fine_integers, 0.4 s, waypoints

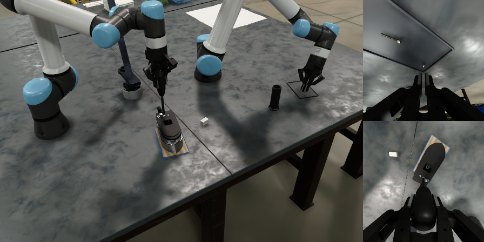R 338 14 246, 1 -1 -100, 26 -97 1, 35. L 486 697 52, 13 -45 -88, 97 26 0, 6. Camera 1306 -400 865, -70 36 -62, 49 87 -5
33785,1383,24603,31069,4138,67,3545,48560,69687,5178,16542,21594,-4117,600

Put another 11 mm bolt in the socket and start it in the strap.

34104,1595,24488,30985,4130,-49,0,48558,69685,5180,16542,21594,-4118,800
